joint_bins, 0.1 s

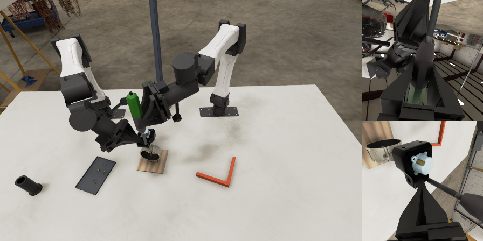R joints 24 8 91 46 59 38, 377 -36 201, 24 67 -70, -3 72 69, 0. L joints 33 -9 107 3 60 -6, 387 -9 300, 44 -88 -17, 89 45 0, 30. Camera 752 130 717, -66 -3 -75, 0 100 -3

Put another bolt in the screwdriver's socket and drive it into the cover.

128 128 128 128 128 128 2 128 128 128 128 128 128 69
